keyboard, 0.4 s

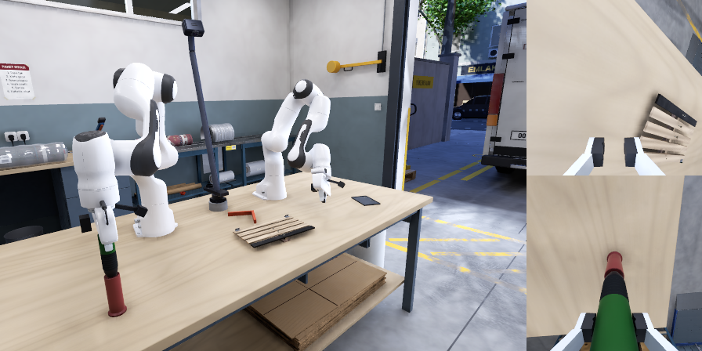R -420 346 736, -1 100 1, 55 1 -84, 37. L 274 464 1397, -5 85 -52, -41 -49 -77, 20. Camera 1316, -1 23 97, 100 3 0

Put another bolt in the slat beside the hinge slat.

R> x37 L> d60 r2 w50 k2 q27 j12
